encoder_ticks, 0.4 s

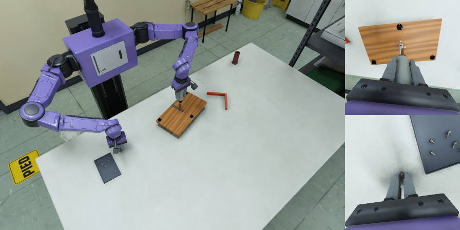R joints 85 51 73 108 -76 -84 -79, 461 -201 15, 0 0 -100, -31 -95 0, 13. L joints 95 55 89 109 -50 -112 -91, 481 214 183, 1 0 -100, -3 -100 0, 32. Torso joints 707. Base. Camera 1097 -345 1088, -47 38 -79, 63 78 0
3019,2632,2873,3275,1189,1092,1147,13,3127,2673,3060,3288,1476,775,1012,32,707,0,0,2048

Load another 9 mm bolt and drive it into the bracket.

3015,2630,2871,3272,1183,1098,1145,13,3123,2673,3060,3286,1473,779,1008,0,707,0,0,2048
